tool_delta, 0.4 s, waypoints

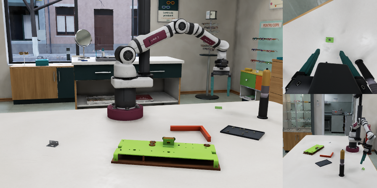R 412 303 1481, -4 97 -22, 98 -1 -21, 69. Camera 385, 0 20 98, 100 -1 0

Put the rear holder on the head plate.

R516498513501504499500
